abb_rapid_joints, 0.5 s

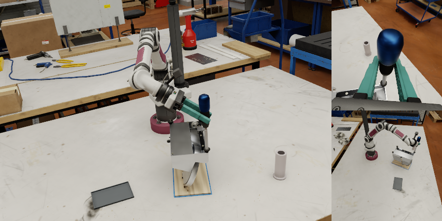R joints 27 38 71 35 88 51, 545 -51 314, 47 70 -54, 83 -56 0, 30. Camera 1382 -471 818, -85 29 -45, 37 92 -10
MoveAbsJ [27.3,38.0,71.3,35.0,88.4,51.1], vmax, fine, tool0;
g_MoveTo 29.8;

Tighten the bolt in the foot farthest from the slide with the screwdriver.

MoveAbsJ [27.2,38.2,71.6,35.0,87.9,51.1], vmax, fine, tool0;
g_MoveTo 0.0;
